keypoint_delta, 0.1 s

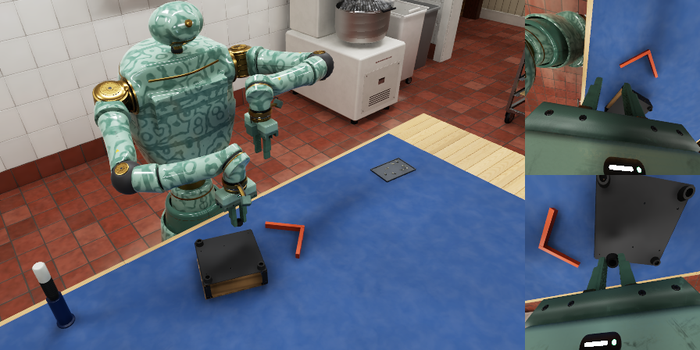R -110 849 956, 0 100 0, -80 0 -59, 21. L -35 741 1150, 0 100 -1, 60 -1 -80, 36. Base. Camera 1008, -3 59 81, 100 5 0

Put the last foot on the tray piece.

R515515528484499488518499513 L504500526499501502499501502
